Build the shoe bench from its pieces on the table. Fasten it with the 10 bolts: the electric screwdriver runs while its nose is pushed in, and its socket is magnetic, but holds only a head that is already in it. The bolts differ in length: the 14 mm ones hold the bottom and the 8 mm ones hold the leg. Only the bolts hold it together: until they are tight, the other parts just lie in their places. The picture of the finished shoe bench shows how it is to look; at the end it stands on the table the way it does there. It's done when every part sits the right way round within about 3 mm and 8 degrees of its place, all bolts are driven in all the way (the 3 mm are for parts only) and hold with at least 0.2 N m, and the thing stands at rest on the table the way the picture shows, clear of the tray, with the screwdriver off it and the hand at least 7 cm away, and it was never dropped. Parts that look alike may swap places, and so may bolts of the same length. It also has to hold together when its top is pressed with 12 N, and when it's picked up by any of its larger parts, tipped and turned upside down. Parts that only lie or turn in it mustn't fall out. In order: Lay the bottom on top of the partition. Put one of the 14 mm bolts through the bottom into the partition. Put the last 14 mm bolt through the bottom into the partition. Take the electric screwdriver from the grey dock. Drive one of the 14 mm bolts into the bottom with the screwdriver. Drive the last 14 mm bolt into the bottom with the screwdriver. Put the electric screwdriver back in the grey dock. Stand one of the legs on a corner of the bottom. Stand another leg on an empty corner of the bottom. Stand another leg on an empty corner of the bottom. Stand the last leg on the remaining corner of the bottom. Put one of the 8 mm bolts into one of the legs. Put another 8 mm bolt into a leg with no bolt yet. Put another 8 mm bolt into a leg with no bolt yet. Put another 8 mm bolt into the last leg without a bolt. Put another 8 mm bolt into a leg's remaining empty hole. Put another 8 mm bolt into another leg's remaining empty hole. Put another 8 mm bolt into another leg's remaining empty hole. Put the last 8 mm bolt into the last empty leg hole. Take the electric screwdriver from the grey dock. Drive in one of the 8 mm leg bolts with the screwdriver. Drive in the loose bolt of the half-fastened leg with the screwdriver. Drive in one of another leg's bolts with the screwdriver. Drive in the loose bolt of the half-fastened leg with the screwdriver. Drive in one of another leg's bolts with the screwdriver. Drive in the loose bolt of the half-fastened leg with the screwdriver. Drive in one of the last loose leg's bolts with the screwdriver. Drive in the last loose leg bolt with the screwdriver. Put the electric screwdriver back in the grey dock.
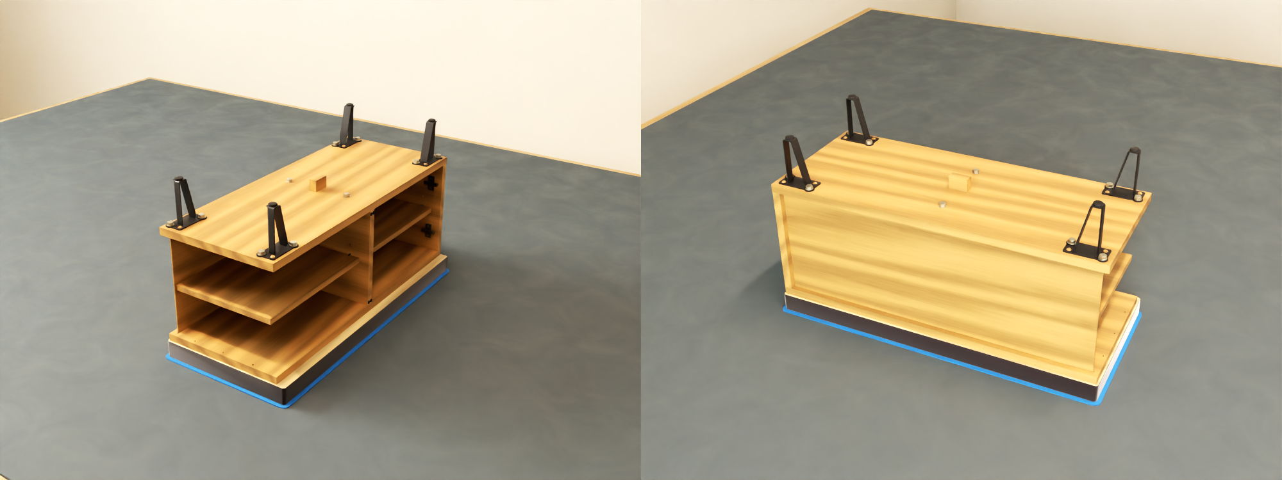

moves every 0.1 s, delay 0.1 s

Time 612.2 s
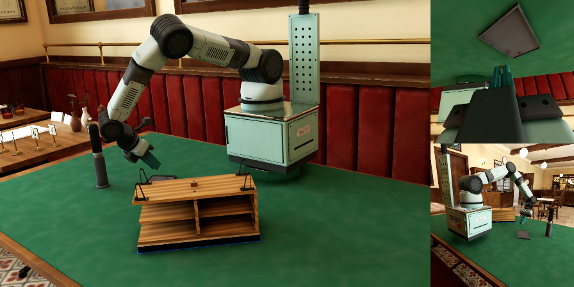C517 R445614587543580542426503568006e473506559

R520471458497502508500
R522472460498503508500
R523473461498504508500
R525474462498504509500
R528476464499505509500
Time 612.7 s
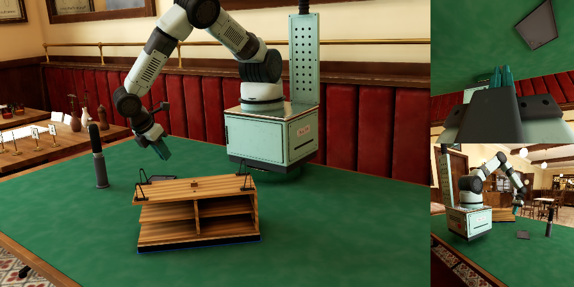C517 R458599566532588536430496571006e494488555

R531476464499506510500
R531477465499507511500
R534478465500508512500
R536481467500508512500e549481500
R539483467499509514500
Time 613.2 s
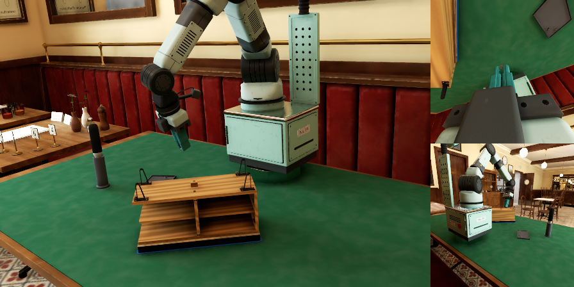C517 R476588549517594531442484580006e518475556

R540486469498511516500
R542489472496512517500
R544493474495513519500
R545499479492514521500
R546506483490514522500e565499513
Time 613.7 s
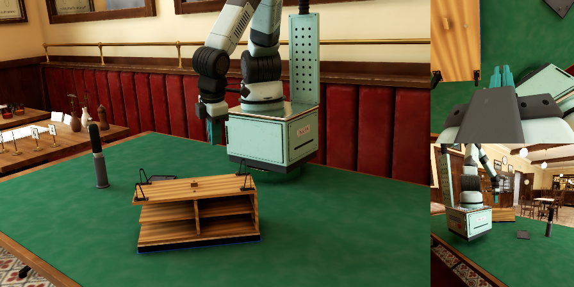C517 R500583536490597521469477592006e546468563

R544513485487514522500
R539519487485513522500
R531521491486510518500
R520519495490506512500
R509513498495503506500
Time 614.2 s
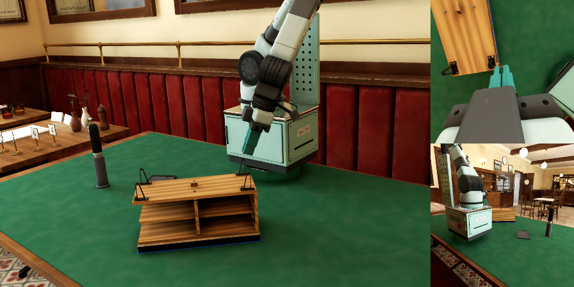C517 R518592531461592502494495600006e578476567

R504506499498501502500
hold
hold
hold
hold
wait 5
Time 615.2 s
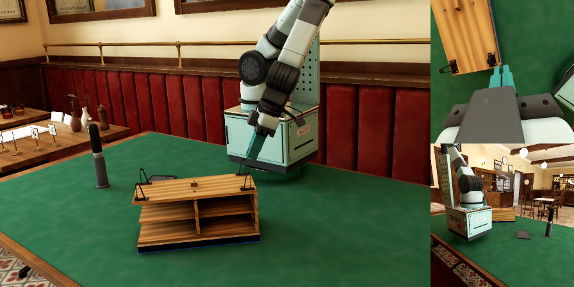C517 R519594531459591501495497600006e580478567

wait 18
R500504496
R499508490
R498512487
R497515486
R497515489
R497513493
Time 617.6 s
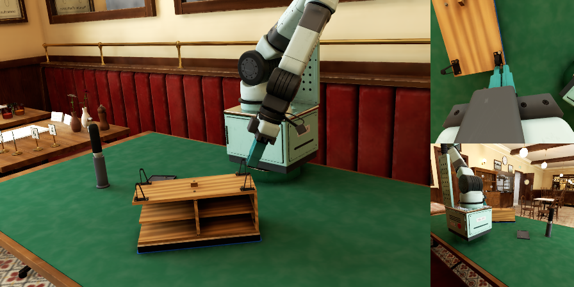C517 R518599525459591501495496600006e580484560

R498510497
R499505499
R499502500
R500502500
hold
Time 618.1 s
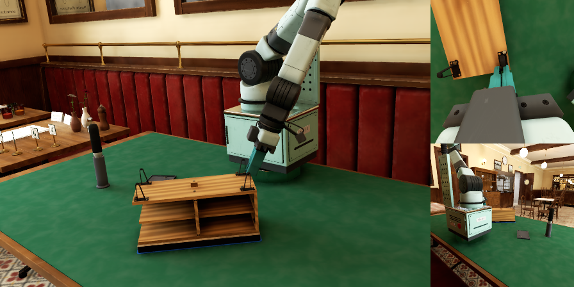C517 R518603524459591501495497600006e579485557

R499502500
hold
hold
hold
hold
hold
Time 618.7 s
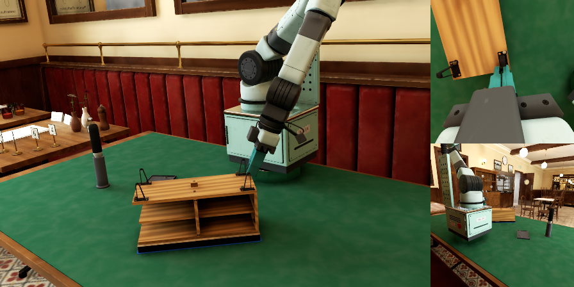C517 R518603524459591501495497600006e579485557

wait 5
R498502499
R499502499
R500502498
hold
R501502500
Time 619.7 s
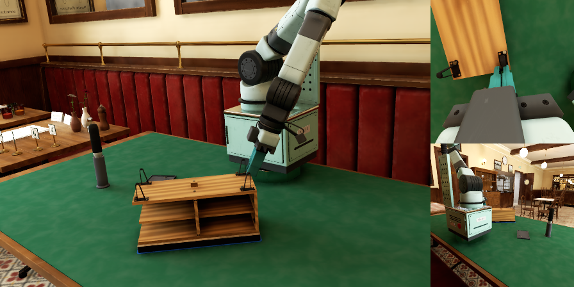C517 R518603523459591501495496600006e580486557

R501501501
hold
R501501502
R500500502500500500500
R499500502
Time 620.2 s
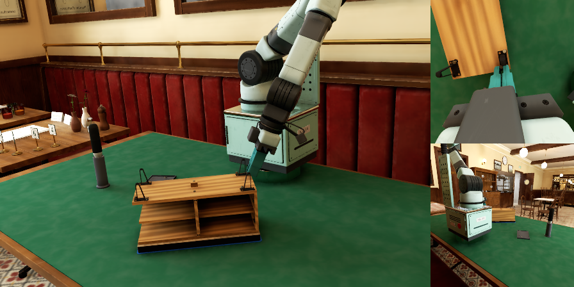C517 R518603524459591501494497600006e580486558

R498500502
R497500502
hold
R497500501
hold
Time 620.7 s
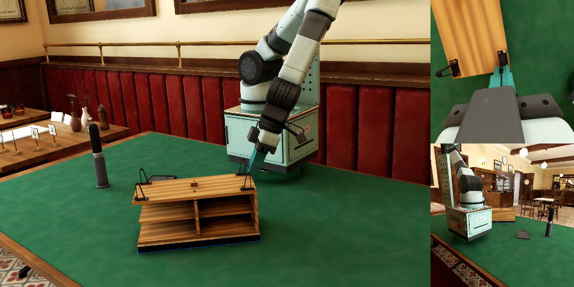C517 R518603524460592500494497600006e579485557

R497500500
hold
R498500500
R499501501
hold
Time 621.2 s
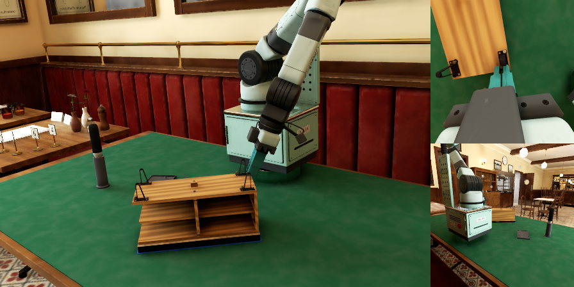C517 R518603524460591501494497600006e579485557

hold
hold
hold
hold
hold
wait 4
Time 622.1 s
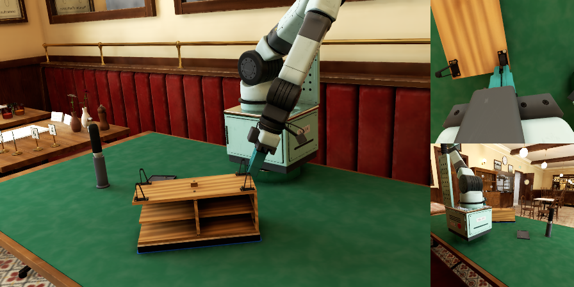C517 R518603524459591501494497600006e579486557

hold
hold
R499501501500500500516
hold
hold
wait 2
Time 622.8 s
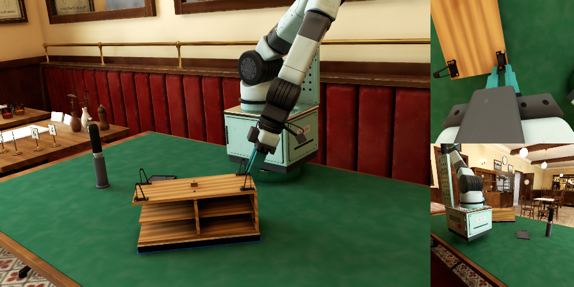C517 R518603524460591501494497600022e579485557

hold
R499501499
hold
hold
hold
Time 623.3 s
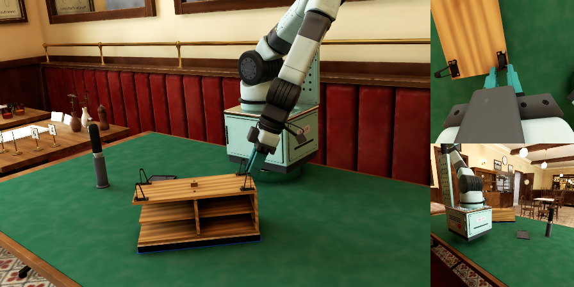C517 R518603524460591501494497600022e579485557

hold
hold
hold
hold
hold
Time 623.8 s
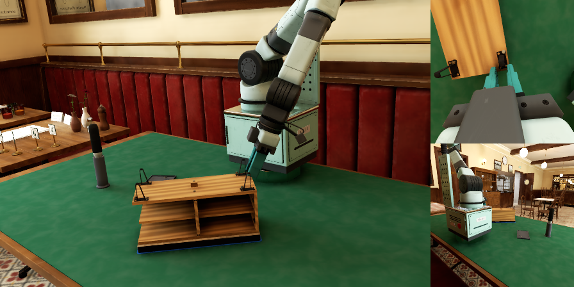C517 R518603524460591501494497600022e579485557

hold
hold
hold
hold
hold
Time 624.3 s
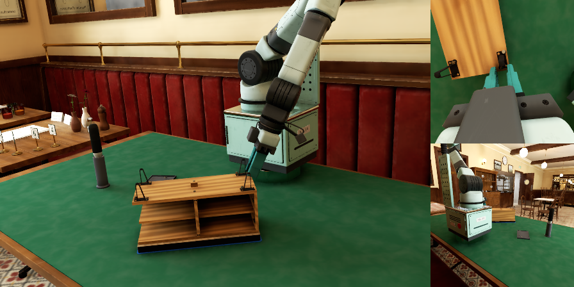C517 R518603524460591501494497600022e579485557

hold
hold
hold
hold
hold
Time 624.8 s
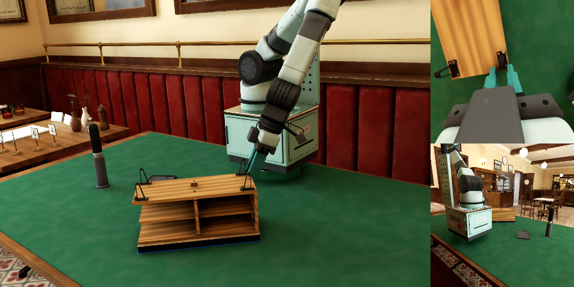C517 R518603524460591501494497600022e579485557

hold
hold
hold
hold
hold
hold
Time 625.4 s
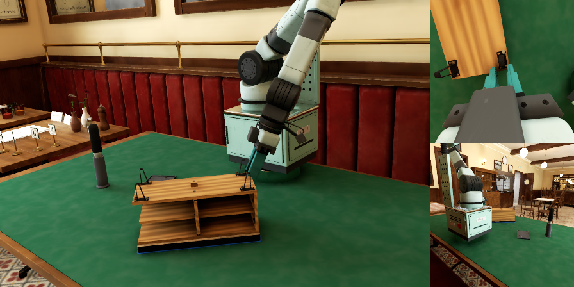C517 R518603524460591501494497600022e579485557

hold
hold
hold
hold
hold
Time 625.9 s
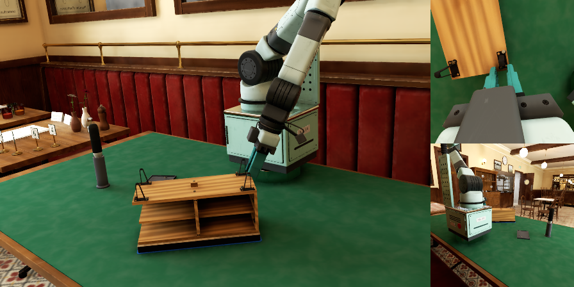C517 R518603524460591501494497600022e579485557

hold
hold
hold
hold
hold
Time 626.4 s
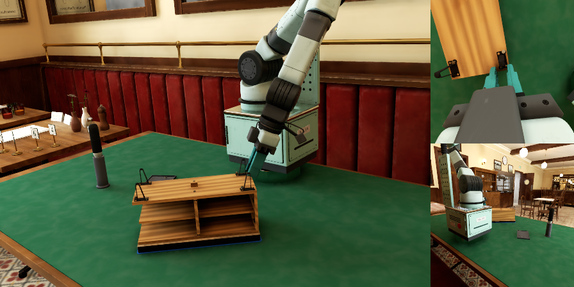C517 R518603524460591501494497600022e579485557

hold
hold
hold
hold
hold
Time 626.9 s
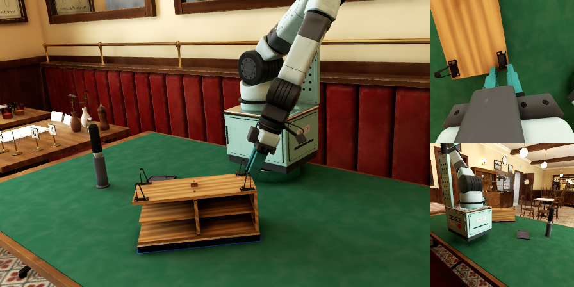C517 R518603524460591501494497600022e579485557

hold
hold
hold
hold
hold
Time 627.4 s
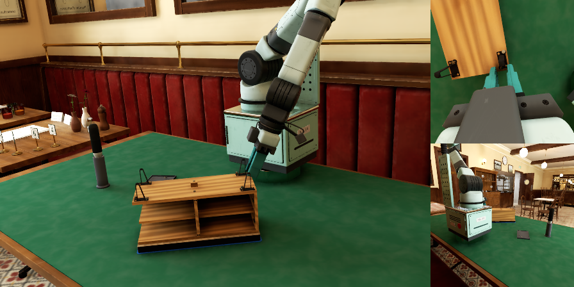C517 R518603524460591501494497600022e579485557

hold
hold
hold
hold
hold
hold
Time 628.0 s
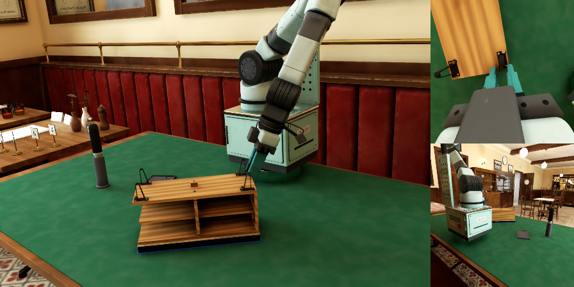C517 R518603524460591501494497600022e579485557

hold
hold
hold
hold
hold
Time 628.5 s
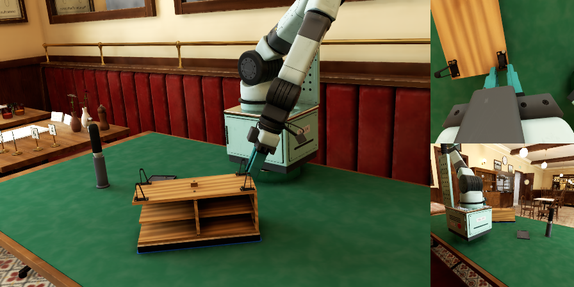C517 R518603524460591501494497600022e579485557

hold
hold
hold
hold
hold
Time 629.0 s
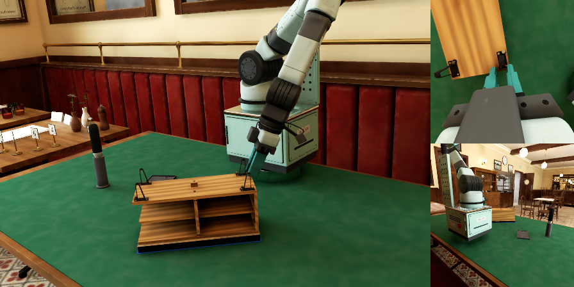C517 R518603524460591501494497600022e579485557

hold
hold
hold
hold
hold
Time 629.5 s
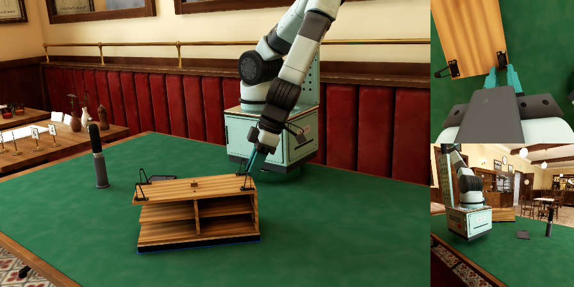C517 R518603524460591501494497600022e579485557

hold
hold
hold
hold
hold
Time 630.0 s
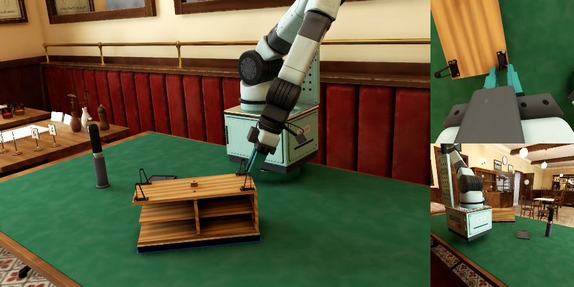C517 R518603524460591501494497600022e579485557

hold
hold
hold
hold
hold
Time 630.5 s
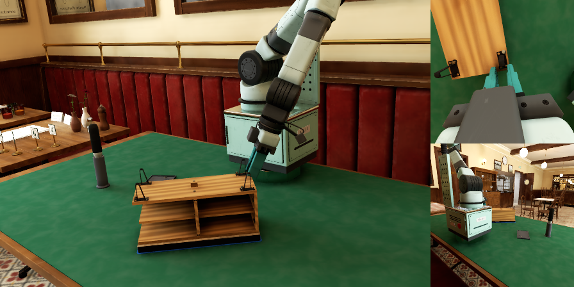C517 R518603524460591501494497600022e579485557

hold
hold
hold
hold
hold
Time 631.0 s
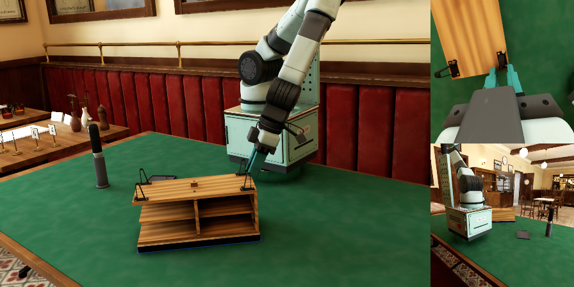C517 R518603524460591501494497600022e579485557

hold
hold
hold
hold
hold
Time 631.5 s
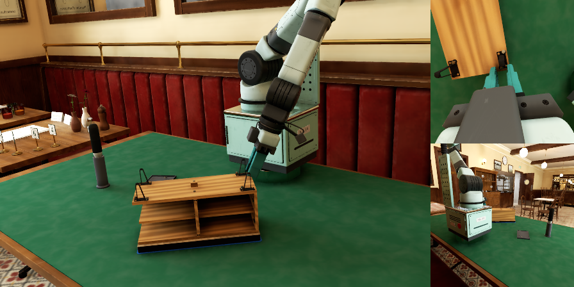C517 R518603524460591501494497600022e579485557

hold
hold
hold
hold
hold
